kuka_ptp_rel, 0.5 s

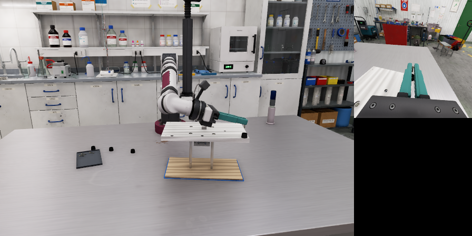R joints 8 66 52 41 105 29, 556 160 214, 5 96 -26, 100 -5 0, 6. Camera 1274 -168 449, -95 15 -28, 16 99 -1

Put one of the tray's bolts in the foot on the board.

PTP_REL {A1 -0.07, A2 1.05, A3 0.08, A4 0.33, A5 -0.50, A6 -0.85}
GRIP(0.0)
